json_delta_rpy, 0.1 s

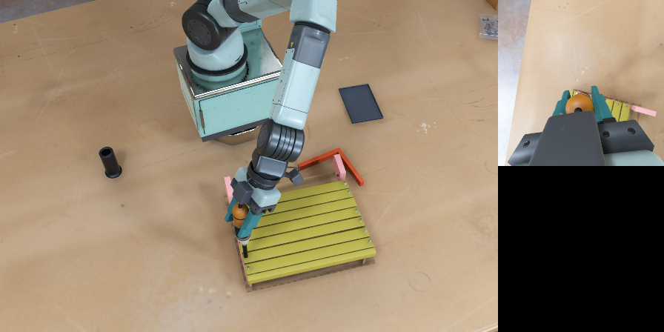R 489 -138 223, 13 -48 -87, -96 -27 1, 39. Camera 1105 -281 1219, -60 17 -78, 33 94 -5

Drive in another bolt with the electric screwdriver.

{"arm": {"position": {"x": -0.2, "y": -0.4, "z": -1.5}, "grip": 0.31}}
